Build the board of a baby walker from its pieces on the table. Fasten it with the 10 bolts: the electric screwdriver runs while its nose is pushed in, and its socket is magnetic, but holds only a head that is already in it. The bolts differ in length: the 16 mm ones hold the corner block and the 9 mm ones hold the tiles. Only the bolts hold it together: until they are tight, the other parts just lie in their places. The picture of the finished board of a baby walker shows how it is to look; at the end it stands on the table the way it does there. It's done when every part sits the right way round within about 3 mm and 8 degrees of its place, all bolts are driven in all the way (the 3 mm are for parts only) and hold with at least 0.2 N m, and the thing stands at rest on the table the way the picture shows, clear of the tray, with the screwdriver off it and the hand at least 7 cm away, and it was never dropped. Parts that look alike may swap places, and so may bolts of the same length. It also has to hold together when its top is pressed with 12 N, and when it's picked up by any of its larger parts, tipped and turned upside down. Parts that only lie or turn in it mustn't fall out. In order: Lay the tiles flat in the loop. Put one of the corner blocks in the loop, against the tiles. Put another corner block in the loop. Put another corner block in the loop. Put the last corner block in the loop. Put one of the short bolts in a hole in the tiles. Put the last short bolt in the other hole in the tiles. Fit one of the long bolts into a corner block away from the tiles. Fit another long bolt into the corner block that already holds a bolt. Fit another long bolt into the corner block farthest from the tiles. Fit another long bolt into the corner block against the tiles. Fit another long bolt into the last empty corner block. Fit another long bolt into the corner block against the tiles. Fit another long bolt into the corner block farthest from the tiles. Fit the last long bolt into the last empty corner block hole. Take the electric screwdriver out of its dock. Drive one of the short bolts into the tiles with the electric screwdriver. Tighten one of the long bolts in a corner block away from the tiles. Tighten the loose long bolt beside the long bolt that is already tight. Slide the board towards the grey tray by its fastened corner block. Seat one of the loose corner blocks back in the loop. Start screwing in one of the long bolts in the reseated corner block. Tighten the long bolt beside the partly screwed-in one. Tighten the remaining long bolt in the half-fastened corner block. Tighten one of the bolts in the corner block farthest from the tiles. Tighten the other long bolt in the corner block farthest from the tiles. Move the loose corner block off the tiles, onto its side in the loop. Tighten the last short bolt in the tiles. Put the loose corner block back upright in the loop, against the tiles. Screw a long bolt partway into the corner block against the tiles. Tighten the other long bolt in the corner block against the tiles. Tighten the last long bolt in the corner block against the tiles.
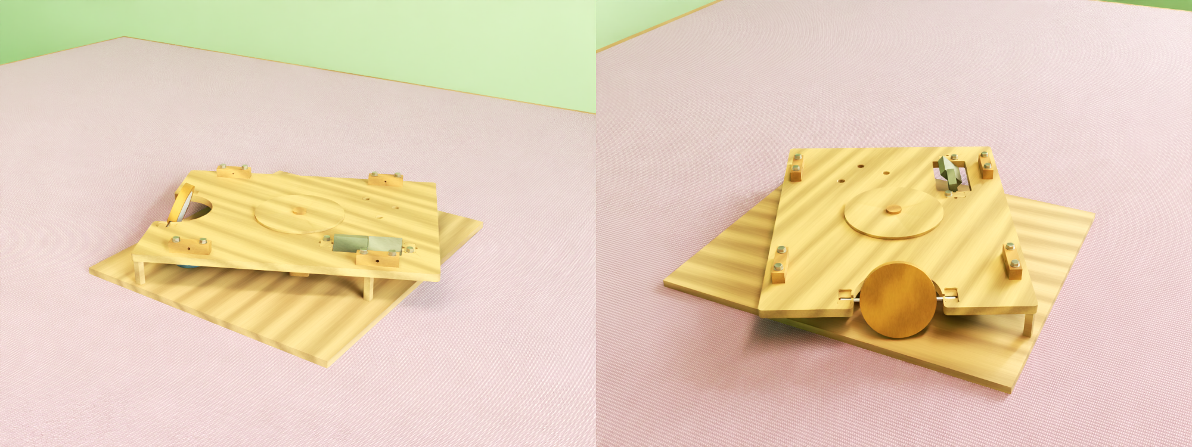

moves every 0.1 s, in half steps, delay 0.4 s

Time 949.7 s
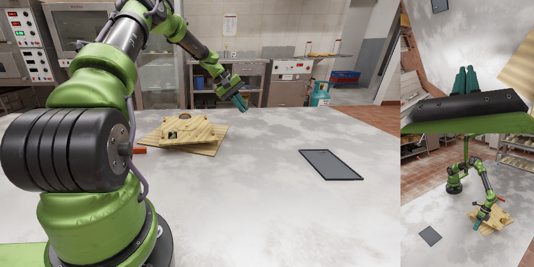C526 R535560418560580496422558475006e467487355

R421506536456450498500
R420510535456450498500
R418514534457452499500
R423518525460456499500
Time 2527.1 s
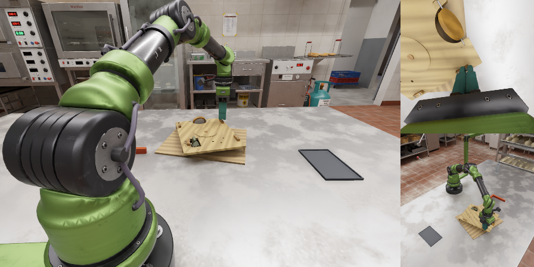C526 R517571424500600500518500598005e481494357

hold
R500500500500488500500
R501500501500470500500
R501500501500448500500
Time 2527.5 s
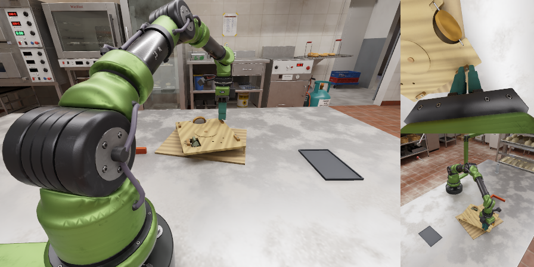C526 R516571424501600500519500598011e481494357

R502500504500430500500
R500500506500422500500
R500500503500420500500
R500500503499420499500
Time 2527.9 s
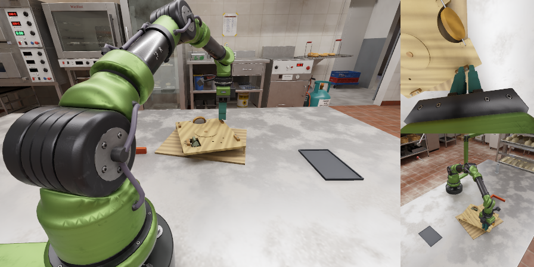C526 R517571424501600500505500600011e482494357

R499500504499420499500
R497502503499420501500
R496500502499420501500
R494500503500420500500
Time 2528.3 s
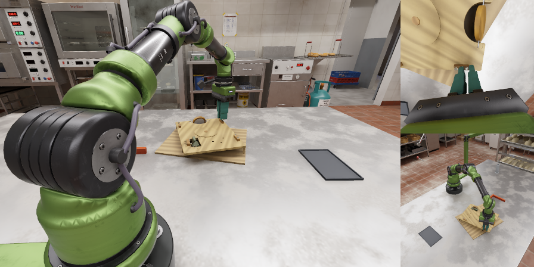C526 R517571425500600501450500586011e484494356

R496500502500422500500
R494500500500422500500
R494498500500420500500
R494498500500420500500
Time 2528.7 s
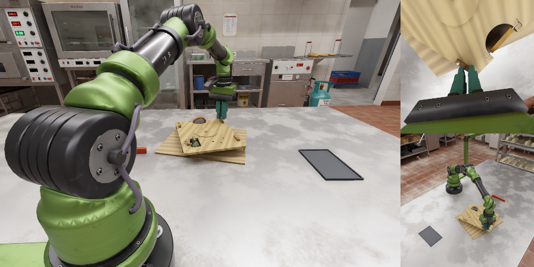C526 R516571425500600500410500544011e487495356

R497500500500420500500
R496500499500420500500
R496500496499420499500
R497500497499420499500
